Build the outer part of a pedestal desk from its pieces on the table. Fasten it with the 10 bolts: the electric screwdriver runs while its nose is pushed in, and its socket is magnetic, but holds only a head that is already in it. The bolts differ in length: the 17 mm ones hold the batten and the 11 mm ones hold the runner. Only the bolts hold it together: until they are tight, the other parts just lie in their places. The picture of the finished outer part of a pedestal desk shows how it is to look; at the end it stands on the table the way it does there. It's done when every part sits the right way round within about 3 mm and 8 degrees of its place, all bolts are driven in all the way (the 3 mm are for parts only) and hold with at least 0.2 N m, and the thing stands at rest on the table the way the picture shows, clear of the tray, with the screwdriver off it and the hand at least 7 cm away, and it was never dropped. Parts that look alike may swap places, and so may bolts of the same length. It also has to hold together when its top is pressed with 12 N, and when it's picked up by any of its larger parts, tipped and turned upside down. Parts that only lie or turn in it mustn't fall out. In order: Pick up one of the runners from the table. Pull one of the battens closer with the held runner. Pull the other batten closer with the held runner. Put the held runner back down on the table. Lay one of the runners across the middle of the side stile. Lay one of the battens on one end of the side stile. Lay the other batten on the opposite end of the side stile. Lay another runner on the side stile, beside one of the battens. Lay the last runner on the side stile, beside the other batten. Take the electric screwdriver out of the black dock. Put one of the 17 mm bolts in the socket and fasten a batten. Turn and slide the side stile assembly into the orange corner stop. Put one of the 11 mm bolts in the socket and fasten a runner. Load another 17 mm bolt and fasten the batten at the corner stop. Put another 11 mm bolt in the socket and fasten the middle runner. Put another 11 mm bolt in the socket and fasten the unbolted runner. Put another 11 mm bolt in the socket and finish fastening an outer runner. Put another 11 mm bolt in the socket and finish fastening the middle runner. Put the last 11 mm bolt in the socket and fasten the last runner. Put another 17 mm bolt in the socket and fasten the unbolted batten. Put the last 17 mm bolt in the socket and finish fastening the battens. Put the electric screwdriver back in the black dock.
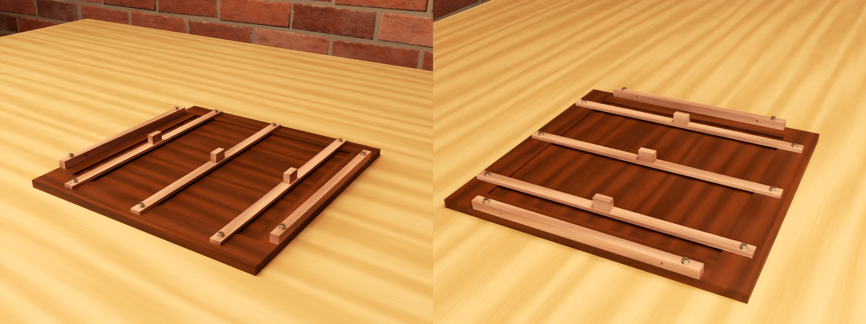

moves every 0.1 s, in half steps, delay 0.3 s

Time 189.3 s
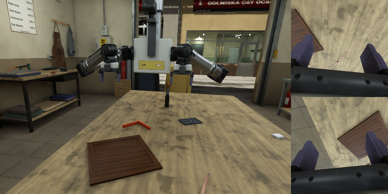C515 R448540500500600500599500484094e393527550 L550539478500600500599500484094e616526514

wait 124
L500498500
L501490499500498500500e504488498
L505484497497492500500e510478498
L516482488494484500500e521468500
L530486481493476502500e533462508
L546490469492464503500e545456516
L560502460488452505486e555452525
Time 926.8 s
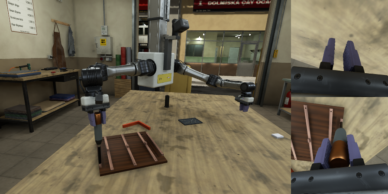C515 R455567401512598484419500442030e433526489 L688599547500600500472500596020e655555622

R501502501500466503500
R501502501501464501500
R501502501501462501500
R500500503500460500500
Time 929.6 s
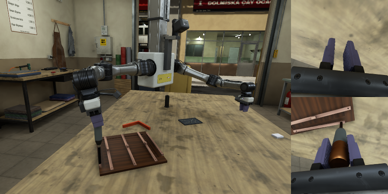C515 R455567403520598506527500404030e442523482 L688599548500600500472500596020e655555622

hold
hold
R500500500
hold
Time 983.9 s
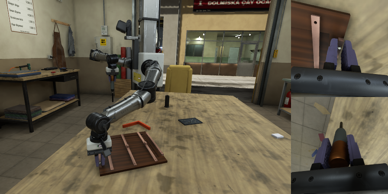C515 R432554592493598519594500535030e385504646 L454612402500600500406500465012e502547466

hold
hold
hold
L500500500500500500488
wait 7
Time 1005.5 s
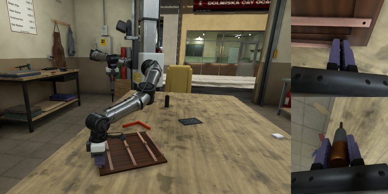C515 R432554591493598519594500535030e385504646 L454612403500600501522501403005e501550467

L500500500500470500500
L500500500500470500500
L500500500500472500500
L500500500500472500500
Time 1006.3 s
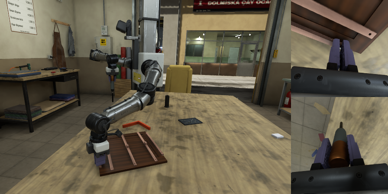C515 R433554592493598519594500535030e385504646 L454612403500600500560500420005e501550467

hold
hold
hold
L500500500499492501500
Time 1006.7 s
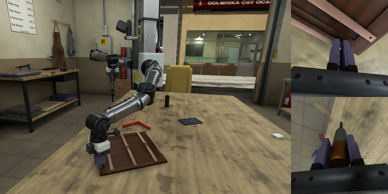C515 R433554592493598519594500535030e385504646 L454612403500600500567500425005e501550467

L500500500500482500500
L500500500500474500500
L499500499500472500500
L499498499500470500500
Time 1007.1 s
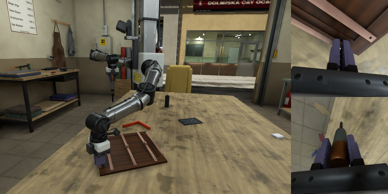C515 R432554591493598519594500535030e385504646 L454612403500600500569500428005e502550467

L499498499500470500500
L499498499500470500500e503492497
L499500499500502500500e500500500
hold
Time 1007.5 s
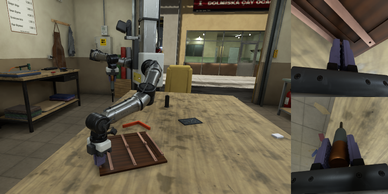C515 R433554592493598519594500535030e385504646 L454612403500600500582500443004e501551467

hold
hold
hold
hold
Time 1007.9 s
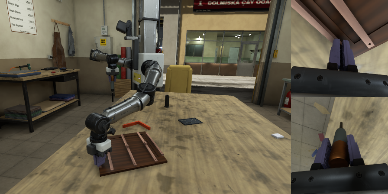C515 R433554591493598519594500535030e385504646 L454612402500600500583500445004e501551467

hold
hold
hold
hold
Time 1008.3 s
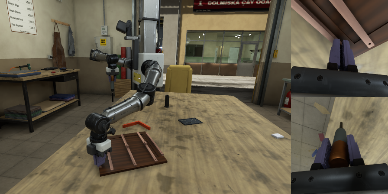C515 R433554591493598519594500535030e385504646 L454612402500600500583500445004e501551467

hold
hold
hold
hold
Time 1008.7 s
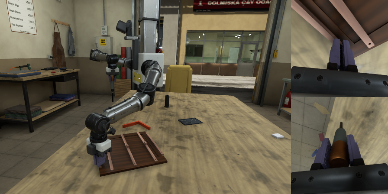C515 R433554591493598519594500535030e385504646 L454612402500600500583500445004e501551467

hold
hold
hold
hold
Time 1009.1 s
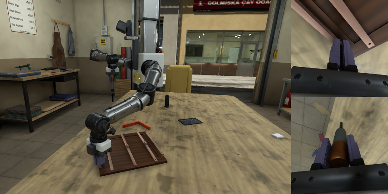C515 R433554591493598519594500535030e385504646 L454612402500600500583500445004e501551467

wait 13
L500500500500500500514
hold
hold
hold
hold
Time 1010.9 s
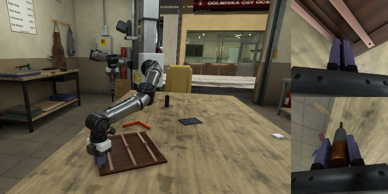C515 R433554591493598519594500535030e385504646 L454612402500600500583500445004e501551467

hold
hold
hold
L500498500
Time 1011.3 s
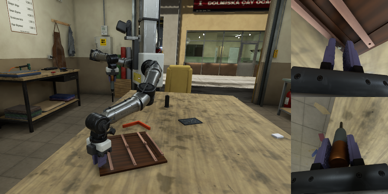C515 R433554591493598519594500535030e385504646 L454612402500600500583500445018e501551467

L500494500
L499488501
L497482503500510500500
L498478506500522500505
L495480512500542500500
L494486519500562500500
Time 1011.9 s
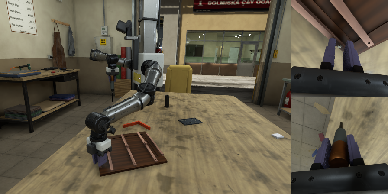C515 R433554592493598519594500535030e385504646 L454610403500600500583500444018e502550466

L493494523500576500500
L493498526500584500500
L493500526500586500500
L493502526500586500500
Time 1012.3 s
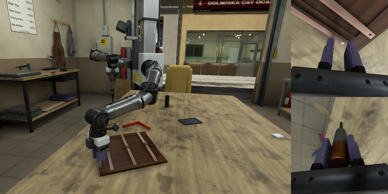C515 R433554591493598519594500535030e385504646 L453607406500600500559500419023e507549465

L493502526500586500500
L493502529500586500500
L492502527501586501500
L492500527501586501500e513490498
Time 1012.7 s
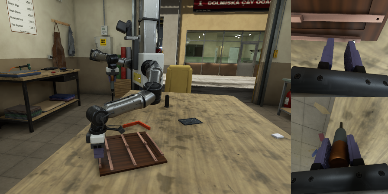C515 R432554592493598519594500535030e385504646 L452607411500600500502500400023e511548465

L492502527500586500500
L493502526500586500500
L494502524500582500500
L494498522500576500500
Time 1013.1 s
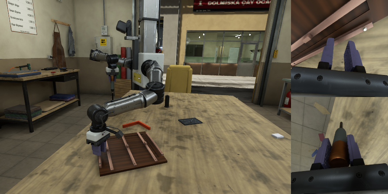C515 R432554592493598519594500535030e385504646 L450607417500600500443500418023e514547465

L495500517500558500500
L495500512500538500500
L498500506500518500500
hold
